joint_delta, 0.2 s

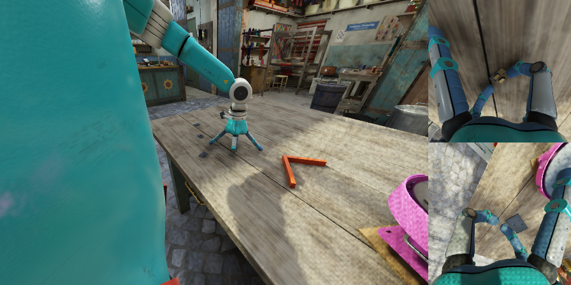R joints 71 61 -50 122 96 -103 80, 375 -225 279, 0 -1 -100, 100 -9 0, 8, tips 0 -11 111, 96 0 109, 0 11 111, -96 0 108. L joints 56 73 -86 92 -97 55 80, 420 438 6, 0 0 -100, 69 73 0, 32, tips 0 23 111, 96 0 109, 0 -23 111, -96 0 109. Torso joints 460. Base. Head 60 32. Camera 121 78 315, 42 74 -52, 87 -50 0

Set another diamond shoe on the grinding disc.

R500500500500500500500499t500500500i501500500m500500500r500500500 L495496499495497495499500t500499500i501500500m500500500r499500499
